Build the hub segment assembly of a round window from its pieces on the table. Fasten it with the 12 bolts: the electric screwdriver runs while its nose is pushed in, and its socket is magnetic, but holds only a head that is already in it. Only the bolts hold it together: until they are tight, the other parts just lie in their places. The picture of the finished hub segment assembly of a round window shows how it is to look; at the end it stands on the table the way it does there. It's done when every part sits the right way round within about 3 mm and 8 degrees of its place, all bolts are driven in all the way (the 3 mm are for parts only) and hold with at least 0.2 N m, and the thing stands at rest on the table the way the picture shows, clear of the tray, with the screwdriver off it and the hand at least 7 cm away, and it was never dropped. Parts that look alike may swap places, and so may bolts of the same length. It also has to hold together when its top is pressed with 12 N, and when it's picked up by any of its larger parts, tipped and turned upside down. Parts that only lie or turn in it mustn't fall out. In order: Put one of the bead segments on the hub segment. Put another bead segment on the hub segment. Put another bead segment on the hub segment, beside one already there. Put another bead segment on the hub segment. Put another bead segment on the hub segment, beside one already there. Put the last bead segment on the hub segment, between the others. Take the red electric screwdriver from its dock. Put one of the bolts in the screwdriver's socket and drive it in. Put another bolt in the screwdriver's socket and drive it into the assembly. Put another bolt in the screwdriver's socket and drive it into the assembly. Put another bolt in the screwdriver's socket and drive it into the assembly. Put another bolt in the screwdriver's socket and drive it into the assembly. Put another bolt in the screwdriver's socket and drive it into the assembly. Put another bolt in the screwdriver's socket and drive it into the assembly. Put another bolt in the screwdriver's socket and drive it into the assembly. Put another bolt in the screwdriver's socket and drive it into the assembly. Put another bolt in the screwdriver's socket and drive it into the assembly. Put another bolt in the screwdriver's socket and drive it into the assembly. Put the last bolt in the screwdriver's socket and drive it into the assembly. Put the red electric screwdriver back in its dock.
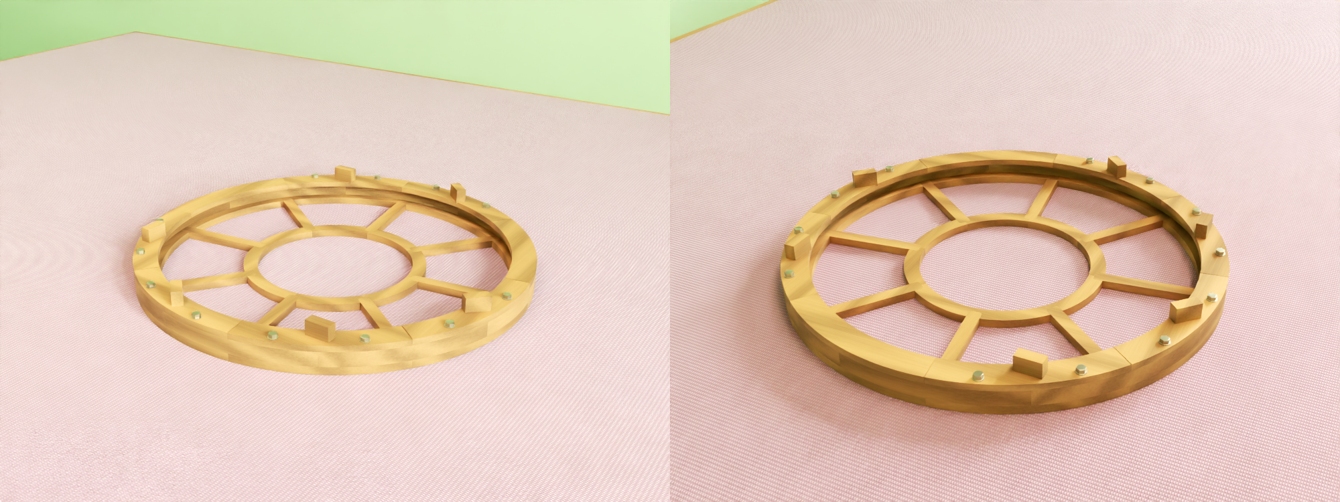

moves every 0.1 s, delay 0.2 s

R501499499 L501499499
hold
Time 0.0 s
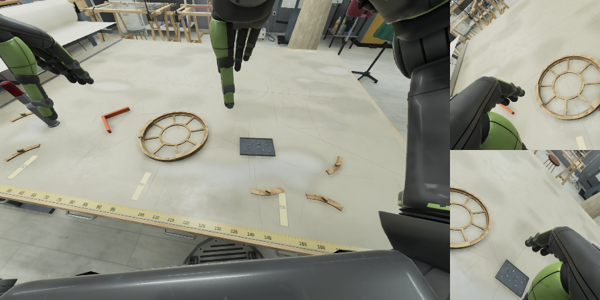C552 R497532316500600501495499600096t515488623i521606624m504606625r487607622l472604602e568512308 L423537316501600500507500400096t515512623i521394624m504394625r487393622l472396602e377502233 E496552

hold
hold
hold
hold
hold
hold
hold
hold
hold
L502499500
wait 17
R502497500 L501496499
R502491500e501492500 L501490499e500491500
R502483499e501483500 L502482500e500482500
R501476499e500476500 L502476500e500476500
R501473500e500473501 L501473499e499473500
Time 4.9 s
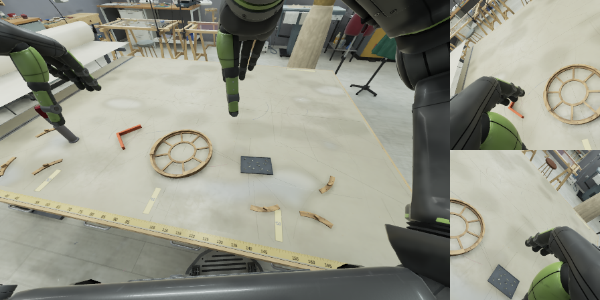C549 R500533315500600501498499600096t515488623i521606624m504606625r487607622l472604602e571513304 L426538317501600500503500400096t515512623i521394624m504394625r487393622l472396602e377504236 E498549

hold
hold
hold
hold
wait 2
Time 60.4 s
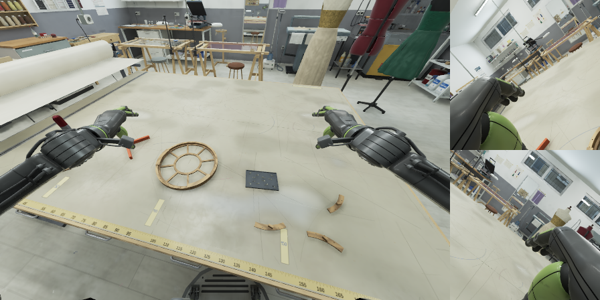C545 R579579355504581558506442581096t515488623i521606624m504606625r487607622l472604602e625572251 L415580358498582558504558418096t515512623i521394624m504394625r487393622l472396602e367573255 E500545

Rm502458456r503448447l507438468
Ri498500500m502481467r502475456l504462454
Rl502488463
Rm500499494l500501483
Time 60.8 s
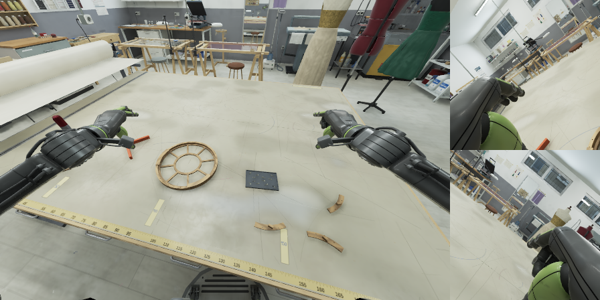C545 R579579355504581558506442581073t515488623i516605624m505548592r489543592l477551598e625572251 L415580358498582558504558418096t515512623i521394624m504394625r487393622l472396602e367573255 E500545

Rm500500496r500501495
hold
Rr500500498
Rr500500499
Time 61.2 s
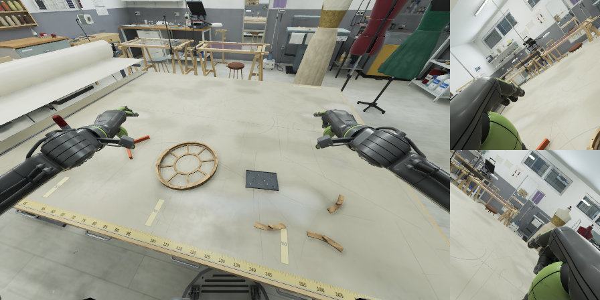C545 R579579355504581558506442581072t515488623i516606624m506543575r490539568l478539560e625572251 L415580358498582558504558418096t515512623i521394624m504394625r487393622l472396602e367573255 E500545

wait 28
Rt500503501i500497501
R504505495498499500500t500512501i500489501
R509512491495498500500
R515521486492498500500t500513500i500486500
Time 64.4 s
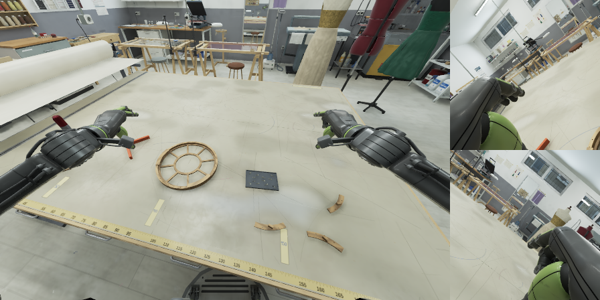C545 R579580355503582558505442582070t515489623i516604624m506543575r490540566l478539560e625572251 L415580358498582558504558418096t515512623i521394624m504394625r487393622l472396602e367573255 E500545

R520529481489497500500t500511500i500487500
R522533479487496500500t500513500i500486500
R522533480487496500500t500514500i500487500
R521532480487496500500t500512500i500488500
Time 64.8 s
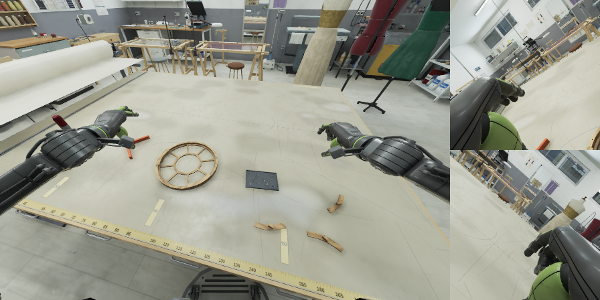C545 R587591348501589546502454589044t515506624i516586625m506543575r490540566l478539560e628563243 L415580358498582558504558418096t515512623i521394624m504394625r487393622l472396602e367573255 E500545

R520532480487496500500t500510500i500489500
R519532480488496500500t500509500i500489500
R519531480488496499500t500509500i500496500
R517527483490497499500t500503500i499496500
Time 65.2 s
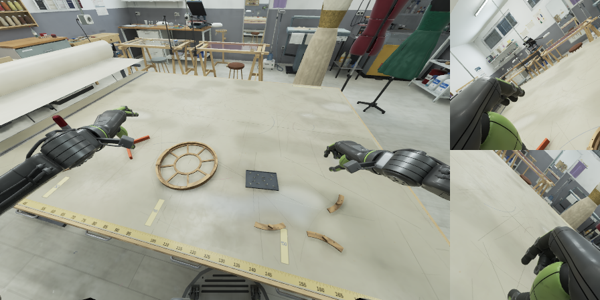C545 R596606339499596527496473596022t515520624i516571625m506543575r490540566l478539560e629549236 L415580358498582558504558418096t515512623i521394624m504394625r487393622l472396602e367573255 E500545

R513523485493498499500t500503500
R512521486494498499500t500502499i500497499l501500499
R511521487494498499500t501513497i502488497m500500498r500501498l501500498
R512521488494498499500t502522493i504479493m500500497r500500497l501500497
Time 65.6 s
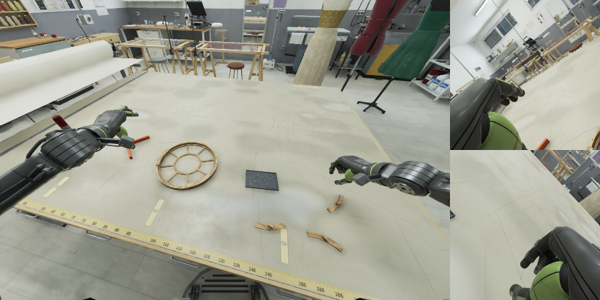C545 R602618331499599514492486599014t515526624i515566625m506543575r490540566l478539560e629544236 L415580358498582558504558418096t515512623i521394624m504394625r487393622l472396602e366573255 E500545

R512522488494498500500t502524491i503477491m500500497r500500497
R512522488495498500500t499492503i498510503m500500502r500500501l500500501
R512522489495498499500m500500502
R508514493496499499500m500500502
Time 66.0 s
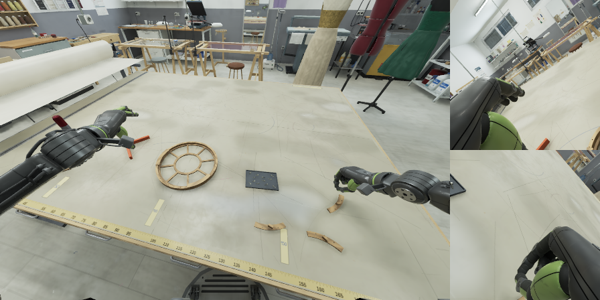C545 R608628326499600505489495599000t516541620i517551621m506543572r490540564l479539557e629544236 L415580358498582558504558418096t515512623i521394624m504394625r487393622l472396602e366573255 E500545

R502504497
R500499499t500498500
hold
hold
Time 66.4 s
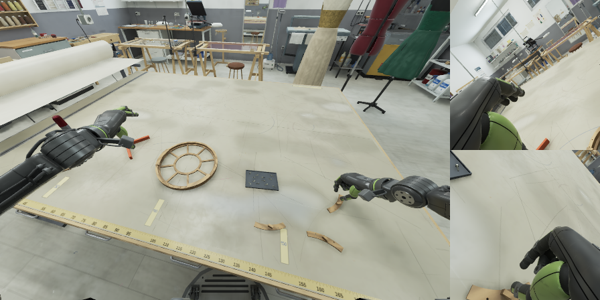C545 R610633323500600501487499599010t515529625i515565625m506543574r490540566l479539559e629546237 L415580358498582558504558418096t515512623i521394624m504394625r487393622l472396602e366573255 E500545

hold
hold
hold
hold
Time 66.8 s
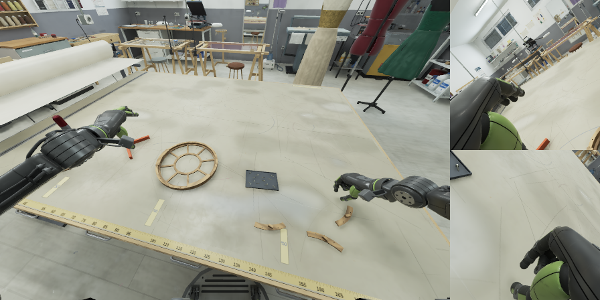C545 R611633323500600501487499599011t515528624i515565625m506543574r490540566l479539559e629546237 L415580358498582558504558418096t515512623i521394624m504394625r487393622l472396602e366573255 E500545

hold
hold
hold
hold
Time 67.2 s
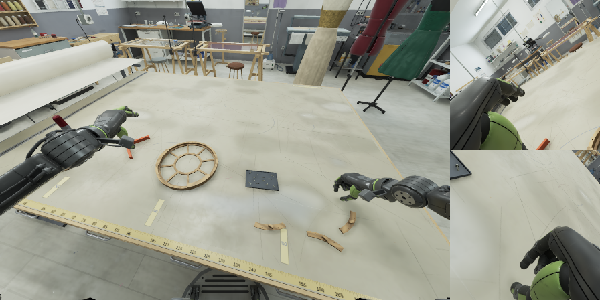C545 R611633323500600501487499599011t515528624i515565625m506543574r490540566l479539559e629546237 L415580358498582558504558418096t515512623i521394624m504394625r487393622l472396602e366573255 E500545

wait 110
R500495496
R501486488
R502483477500499500500
R502488463500498500500
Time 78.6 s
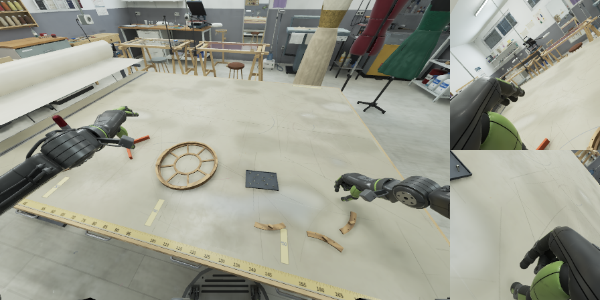C545 R611632322500600501487499599011t515528624i515565625m506543574r490540566l479539559e629545236 L415580358498582558504558418096t515512623i521394624m504394625r487393622l472396602e366573255 E500545

R503498459500498500500
R503510467
R502515480500499500500
R500509492
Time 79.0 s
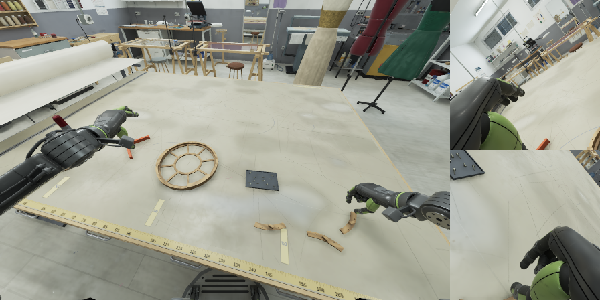C545 R613629307500600501485499599011t515528624i515565625m506543574r490540566l479539559e626527233 L415580358498582558504558419096t515512623i521394624m504394625r487393622l472396602e367573255 E500545

R500503498
hold
R499499500
hold
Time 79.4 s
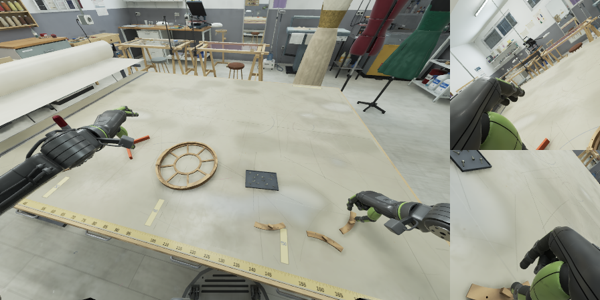C545 R612633304500600501484499599011t515528624i515565625m506543574r490540566l479539559e626531229 L415580358498582558504558418096t515512623i521394624m504394625r487393622l472396602e366573255 E500545

hold
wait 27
R500500499t500502500i500498500
R504507495500501500500t500505499i500496499m500500499
R508517490t500507499i500494499m500500497r500500497l500500498
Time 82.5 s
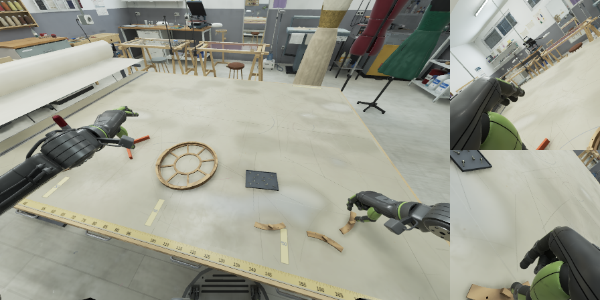C545 R612633304500600501484499599011t515528624i515565625m506543574r490540566l479539559e626531229 L415580358498582558504558419096t515512623i521394624m504394625r487393622l472396602e366573255 E500545

R507520490500501501500t499500500i499500500m500500501r500500501l500500501
R505517494t500498501i500502501r500500501l500500501
R502511498m500500502
R500506500i500501500
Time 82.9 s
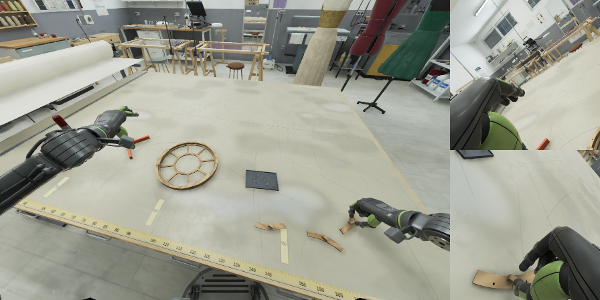C545 R615640300499600501486499599005t515533624i515562625m506543573r490540565l478539559e627535228 L415580358498582558504558419096t515512623i521394624m504394625r487393622l472396602e366573255 E500545

R499503500
R499503499
hold
hold
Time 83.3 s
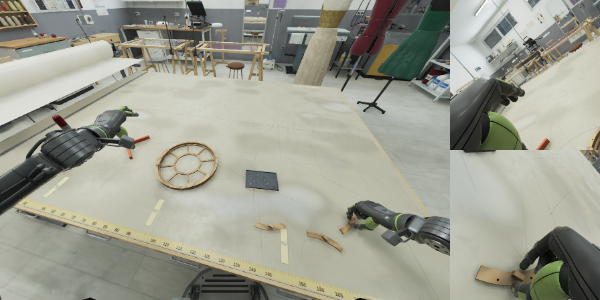C545 R615643300499600501486499599008t515530625i515563625m506543574r490540566l478539560e628539227 L415580358498582558504558419096t515512623i521394624m504394625r487393622l472396602e366573255 E500545

R500499500
Rt500507499i500496500
hold
Rt500506500i500496500
Rt500504500i501495500
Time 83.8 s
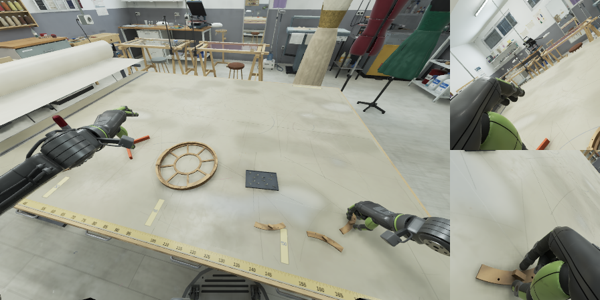C545 R615643300499600501486499599002t515535624i516561625m506543574r490540566l478539560e628540227 L415580358498582558504558419096t515512623i521394624m504394625r487393622l472396602e366573255 E500545

Rt500503500
Rt500504500i501495500
Rt500503499i500497499
Rt501505498i501495498m500500497r500500497l501500498
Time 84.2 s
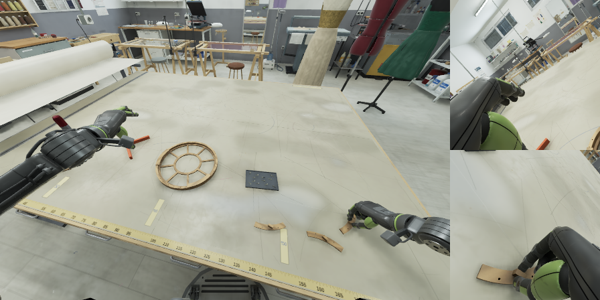C545 R615643300499600501486499599000t515537625i516558626m506543574r490540566l478539560e628540227 L415580358498582558504558419096t515512623i521394624m504394625r487393622l472396602e366573255 E500545

R500497500
R499492500t501508498i501493498m500500497r500500497l501500497
R499484499m500500497r500500497
R499474499500501500500m500500497r500500497l500500498
R499474500t500507498m500500497l500500498
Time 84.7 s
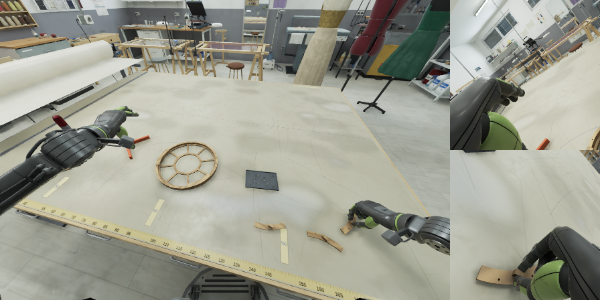C545 R615642300500600501486499599000t515538624i516557625m506543572r490540563l479539558e628538227 L415580358498582558504558419096t515512623i521394624m504394625r487393622l472396602e366573255 E500545

R498485500m500500497r500501498l500501498
Rl500501498
Rm500501498
Rr500501499
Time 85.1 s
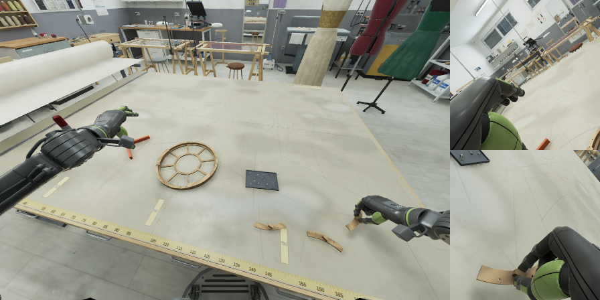C545 R615633300500600501486499599000t515539625i516557626m506544568r490540561l479540555e626528228 L415580358498582558504558419096t515512623i521394624m504394625r487393622l472396602e367573255 E500545

R500499500
hold
hold
hold
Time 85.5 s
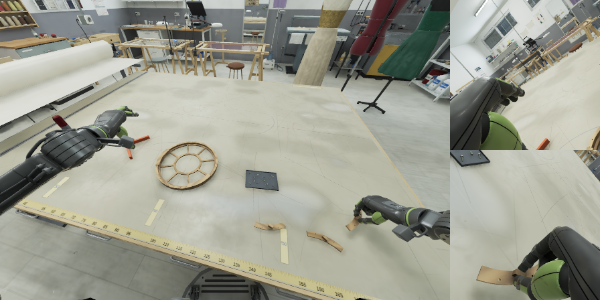C545 R615633300499600501486499599000t515539625i516557626m506545566r490541559l478540554e626528228 L415580358498582558504558419096t515512623i521394624m504394625r487393622l472396602e366573255 E500545

Rt501506498
hold
hold
Rt501507498i501493498
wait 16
Rt502507498
hold
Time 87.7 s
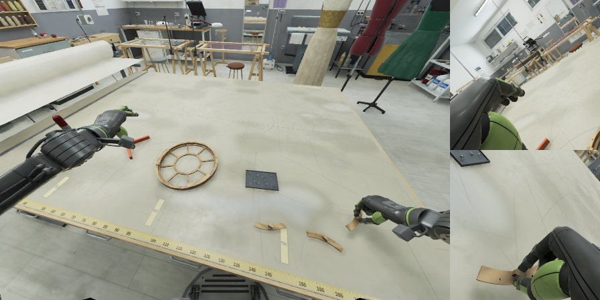C545 R615633300500600501486499599000t515539624i516557626m506545566r490541559l478540554e626528228 L415580358498582558504558419096t515512623i521394624m504394625r487393622l472396602e366573255 E500545

hold
R498496501500499500500t501507498
R493489504500498500500
R484483508500497500500
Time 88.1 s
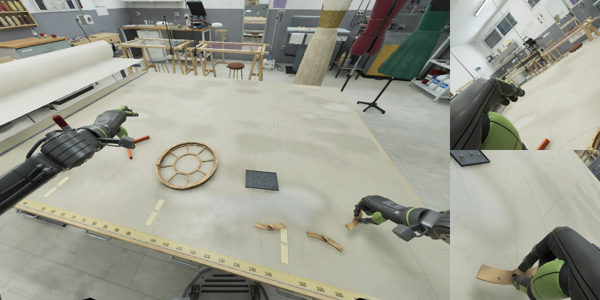C545 R615633300499600501486499599000t516538625i516557626m506545566r490541559l478540554e626528228 L415580358498582558504558419096t515512623i521394624m504394625r487393622l472396602e366573255 E500545

R474481513500496500500
R466483516500495500500
R460491518500494501500
R459497520500494501500
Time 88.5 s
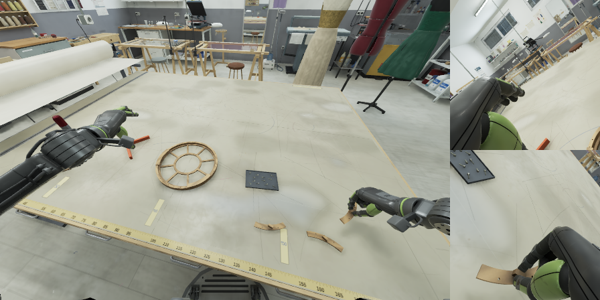C545 R607626305500600501481499598000t516538625i516557626m506545566r490541559l478540554e624524230 L415580358498582558504558419096t515512623i521394624m504394625r487393622l472396602e366573255 E500545

R459499519500494500500
R458499519501494500500
R457499520501494501500
R457499521500494501500
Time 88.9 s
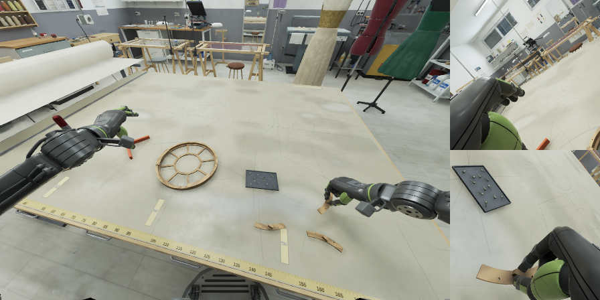C545 R589625313499600500472499596000t516538625i516557626m506545566r490541559l478540554e628536233 L415580358498582558504558418096t515512623i521394624m504394625r487393622l472396602e366573255 E500545

R457500521500494500500e494568523
R458500521501495500500
R457500521501495500500
R457500520500494500500
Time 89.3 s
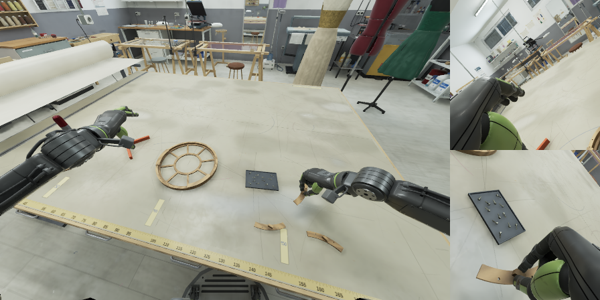C545 R570625323498600501463499593000t516539625i516557626m506545566r490541559l478540554e628563241 L415580358498582558504558419096t515512623i521394624m504394625r487393622l472396602e366573255 E500545

R457499520500494500500
R457499520500494500500t500506498
R458499520501494500500
R458499520501494500500
